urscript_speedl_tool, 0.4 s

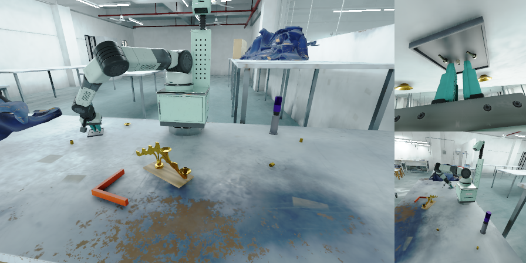R -577 380 1025, -13 78 62, -98 0 -20, 15. Camera 401, 0 36 93, 100 0 0

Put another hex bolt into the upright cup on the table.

speedl(in_tool([0.000, 0.000, 0.000, 0.00, 0.00, 0.00]), a=5)
rq_move(232)
